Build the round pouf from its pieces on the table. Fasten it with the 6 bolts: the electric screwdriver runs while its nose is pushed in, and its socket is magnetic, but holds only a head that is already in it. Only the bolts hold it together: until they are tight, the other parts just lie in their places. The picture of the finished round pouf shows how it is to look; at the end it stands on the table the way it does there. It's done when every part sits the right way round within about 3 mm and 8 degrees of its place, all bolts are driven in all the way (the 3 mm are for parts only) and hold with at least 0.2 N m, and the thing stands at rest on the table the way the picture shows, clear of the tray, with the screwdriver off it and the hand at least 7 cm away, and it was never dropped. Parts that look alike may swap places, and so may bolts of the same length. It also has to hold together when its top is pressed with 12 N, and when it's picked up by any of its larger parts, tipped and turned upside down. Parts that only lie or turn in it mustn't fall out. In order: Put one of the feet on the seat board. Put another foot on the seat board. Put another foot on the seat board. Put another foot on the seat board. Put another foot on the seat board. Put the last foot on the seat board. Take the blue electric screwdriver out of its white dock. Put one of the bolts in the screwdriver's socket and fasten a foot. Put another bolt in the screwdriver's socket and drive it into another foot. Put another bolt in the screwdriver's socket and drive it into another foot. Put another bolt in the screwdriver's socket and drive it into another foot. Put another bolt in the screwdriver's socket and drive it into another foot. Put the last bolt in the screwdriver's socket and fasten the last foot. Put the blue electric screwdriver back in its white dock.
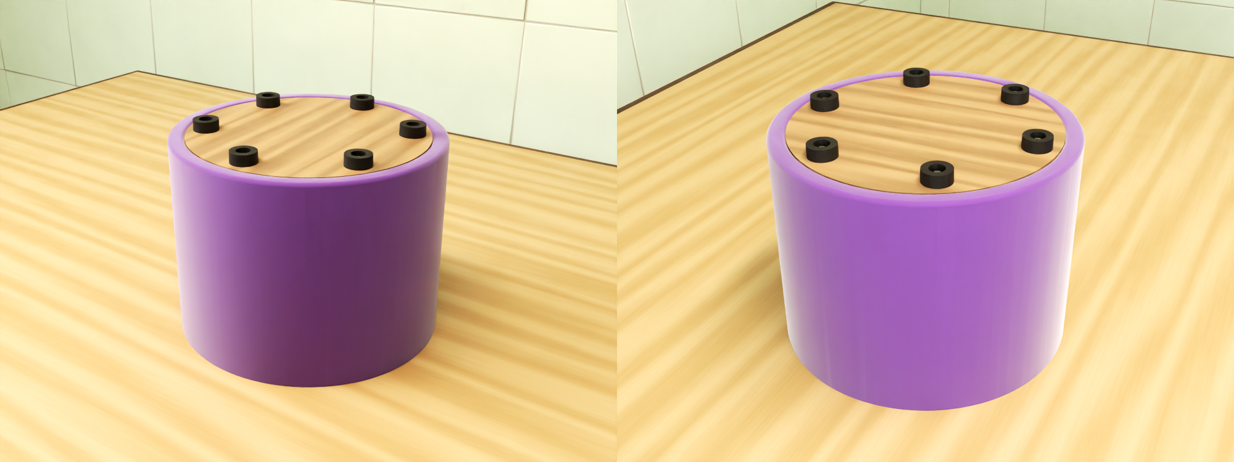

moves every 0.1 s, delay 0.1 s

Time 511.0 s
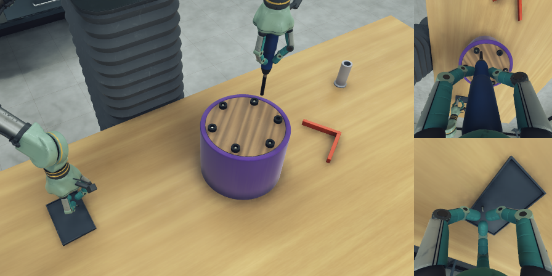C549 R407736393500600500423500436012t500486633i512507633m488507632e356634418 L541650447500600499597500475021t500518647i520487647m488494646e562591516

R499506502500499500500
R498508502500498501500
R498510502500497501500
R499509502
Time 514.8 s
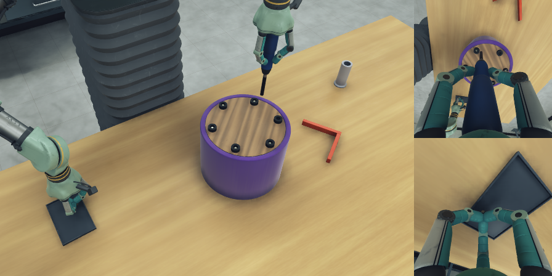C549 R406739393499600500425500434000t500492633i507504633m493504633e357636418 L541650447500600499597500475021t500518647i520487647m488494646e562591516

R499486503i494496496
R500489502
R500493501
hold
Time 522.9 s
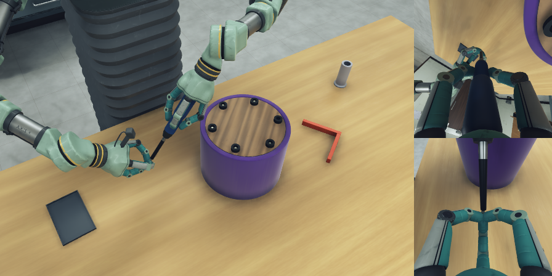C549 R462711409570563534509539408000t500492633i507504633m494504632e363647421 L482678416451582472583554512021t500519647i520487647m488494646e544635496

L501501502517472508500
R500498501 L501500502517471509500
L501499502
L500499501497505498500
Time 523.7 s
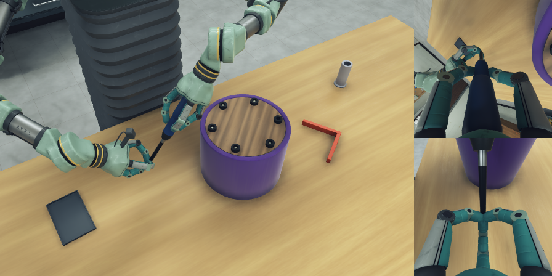C549 R462711408570563534509539408000t500493633i507504633m494504632e364647421 L481680416451583472579555525021t500518647i520487647m488494646e543636495

R500498502 L498497503474543487500t500474485m527514479
L499498503474543487500
L499498503474543487500
Ri495496496 L499497503474544487500
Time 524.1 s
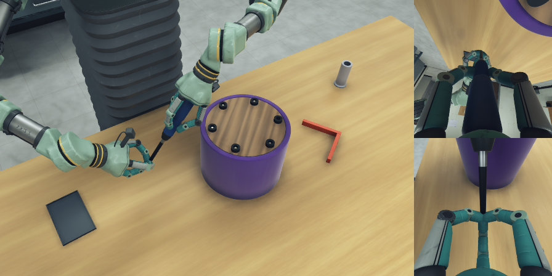C549 R462711409570563534509539408000t500493633i506504633m493504632e363647421 L480679416449581472584540464021t500518647i520487647m488494646e544634495

L498497502474544486500
L498497503474544486500
L499498502481533490500
L500498501497505498500i469521478
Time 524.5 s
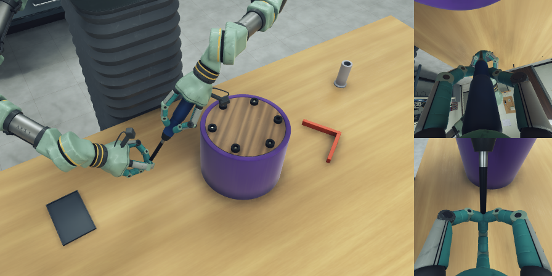C549 R462711409570563534509539408000t500493633i506504633m493504632e363647421 L480679417448581473556509417021t500518647i520487647m488494646e545631494

L501498500513479506500
L501498501522462511500t500475485
L501498501526457513500
L501499501526456513500i469521477
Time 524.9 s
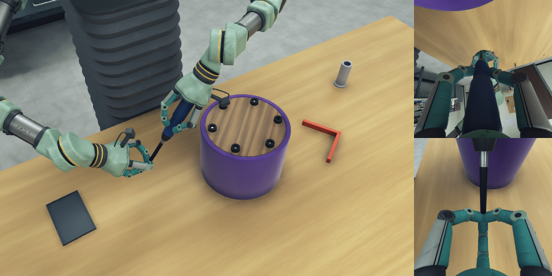C549 R462711408570563534509539408000t500493633i506504633m493504632e363647421 L480679416448581473563516424021t500518647i520487647m488494646e544631494

L501499501526456513500
L501500502526457512500
L502500502526457513500
L503500502526456513500
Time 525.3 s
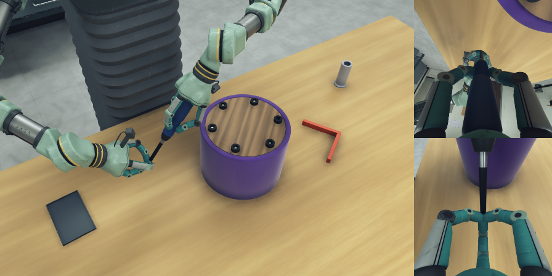C549 R462711408570563534509539408000t500493633i506504633m493504632e363647421 L480679416450582472586545475021t500518647i520487647m488494646e544634495

L503500503526456513500
L502500503526456513500
L501500502519468510500
L500498501503495502500
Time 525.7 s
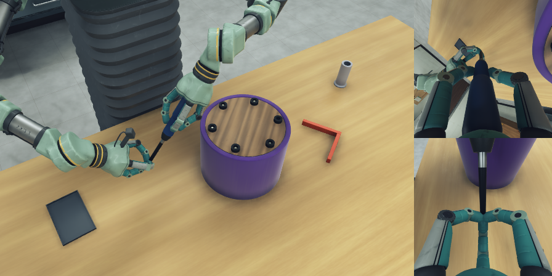C549 R462711409570563534509539408000t500493633i506504633m493504632e363647421 L481680416452583472575556536021t500518647i520487647m488494646e543636495

L499497500487521493500
L498496500477538488500
L498496501474543487500
L499497502474544487500m527513479
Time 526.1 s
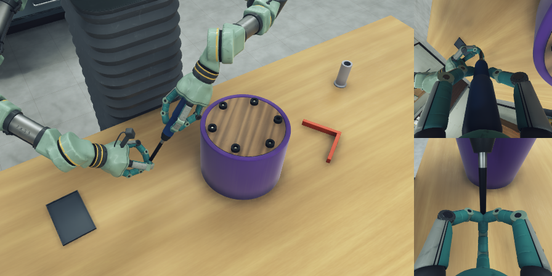C549 R462711408570563534509539408000t500493633i506504633m493504632e363647421 L481680416452583472576556533021t500518647i520487647m488494645e543636495

L499496503477538489500
L501494503485524493500
L503490504i469522477
L506487505
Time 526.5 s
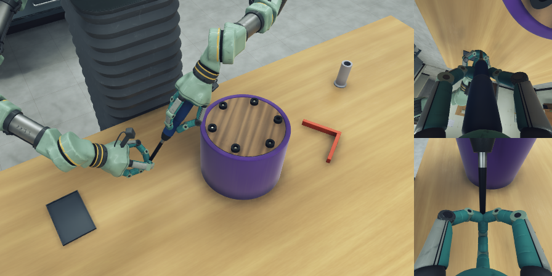C549 R462711409570563534509539408000t500493633i506504633m493504632e363647421 L480679416449582472586544472021t500518647i520487647m488494646e544633495

Ri495497496 L507483505
L507481504
R500499502 L505482503
L503487502
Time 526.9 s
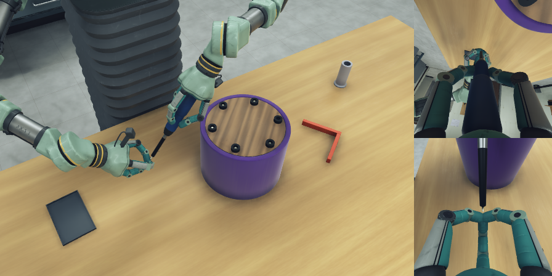C549 R462711409570563534509539408000t500493632i506503632m493504632e363647421 L482675417449581472585543470021t500518647i520487647m489494645e546631496

hold
hold
hold
hold
hold
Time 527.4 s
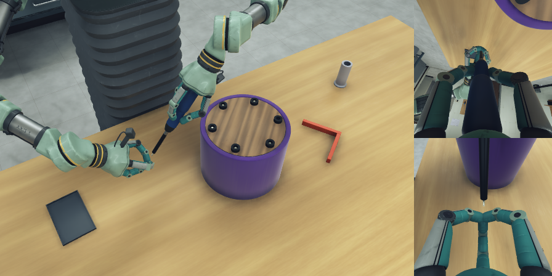C549 R462711409570563534509539408000t500493632i506503632m493504632e363647421 L483672417449582472585543470021t500518647i520487647m489494645e547629496

hold
hold
hold
hold
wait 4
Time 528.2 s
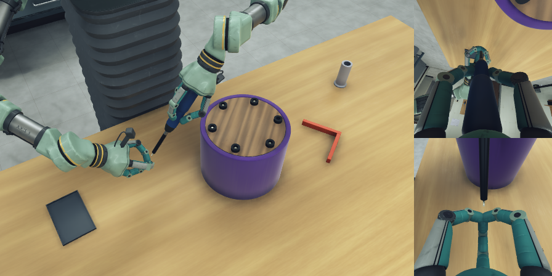C549 R462711409570563534509539408000t500493632i506503632m493504632e363647421 L483672417449582472585543470021t500518647i520487647m489494645e547629496

hold
hold
hold
hold
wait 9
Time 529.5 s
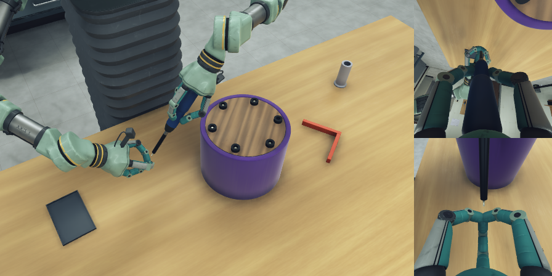C549 R462711409570563534509539408000t500493632i506503632m493504632e363647421 L483672417449582472585543470021t500518647i520487647m489494645e547629496

hold
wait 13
L503495503
L506491504m527513480
L513483507500500499500
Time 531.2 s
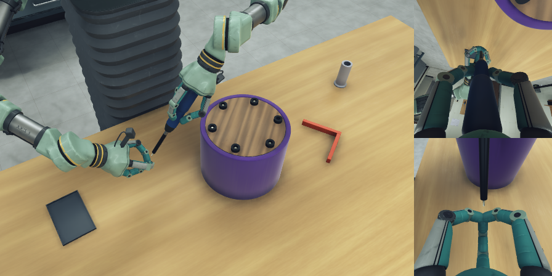C549 R462711409570563534509539408000t500493632i506503632m493504632e363647421 L483672417449582472585543470021t500518647i520487647m489494645e547629496

L519476509501500498500
R501498502 L525469511501500496500
R501497502 L528466511502500495500
R501492502 L531466511503500493500
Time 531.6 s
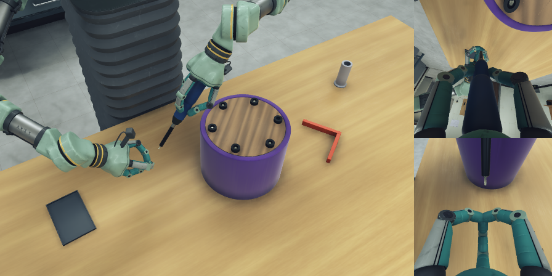C549 R462711409570563534509539408000t500493632i506503632m493504632e363647421 L489665419451583472586541470021t500518647i520487647m489494645e550624498

R500486502 L533468512505500492500
R497478502498500503500t500502498i497499497m503498498 L535473512505500491500
R492471502497500506500t500500499i500500499m501500499 L537477513505500490500
R483466501495500511500t500495500i505503500m496502500 L538482513505500490500
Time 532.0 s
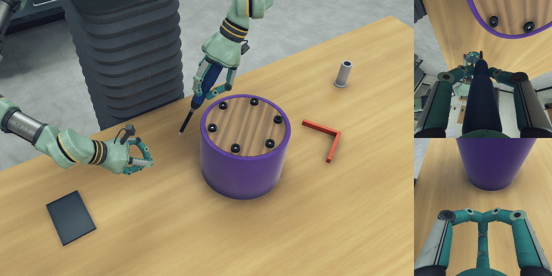C549 R462707409569564534509539408000t500493632i506503632m493504632e362645420 L501655423459588476590534472021t500518647i520487647m489494645e554612501

R474463500493500515500t500497501i503502501m498501501 L538485514505500490500
R466463500490500520500t500491501i508505501m493504501 L539489514505500490500
R461463500489500523500t500497500i502502500m498502500 L538491514505500490500
R459464500488500525500t500491500i508505500m491505500 L540492513505500490500
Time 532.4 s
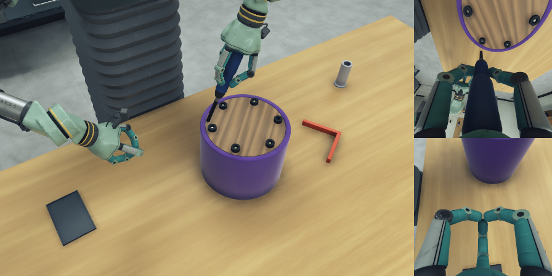C549 R456697408560574529504534406005t500489633i509505632m491505632e356631417 L513651426469593481593526474021t500518647i520487647m489494645e556603504

R457464500488500526500t500498500i502501500m498501500 L541492512505500490500
R458463500488500527500t500491500i508505500m492505500e500455495 L541492512505500490500
R460463501488500526500t500499499i502501500m498501500 L540493511505500489500
R463464501489500524500t500491500i508505500m492505500 L538493511505500489500
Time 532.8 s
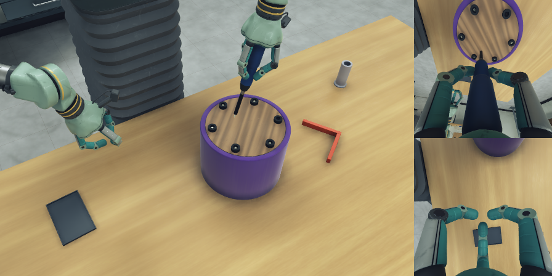C549 R440686408536592517496519402019t500482633i515509633m485509632e352615415 L527649430480597487595516475021t500518647i520487647m489494645e558597507

R465469503490500522500t500499500i502501500m498501500 L536497511505500490500
R472476502492500518500t500492500i507504500m493504500 L532500510504500491500
R480482502495499513500 L528504509504500492500
R489489501497499507500 L521508507503500494500
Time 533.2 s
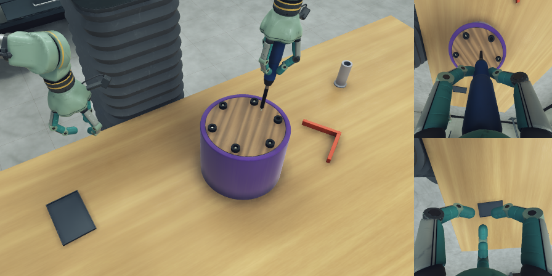C549 R425673407506600502492503400034t500475633i522513633m478513632e352603415 L543648434493600493597505476021t500518647i520487647m489494645e558591509

L513512506
L506512504
R499499502500500501500 L501509503500500499500
L500504502
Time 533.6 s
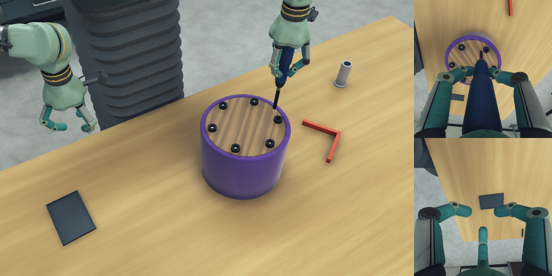C549 R422671407501600500492500400044t500470633i526515633m474515632e353600415 L549652436498600496597501476021t500518646i520487647m489494645e559592509

hold
hold
hold
hold
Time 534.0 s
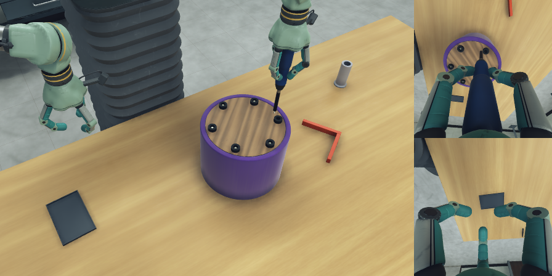C549 R422671407500600500492500400044t500470633i526515633m474515632e353600415 L549654436499600496597500476021t500518646i520487647m489494645e559593509

hold
hold
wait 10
Lt501474485
Lt501474485
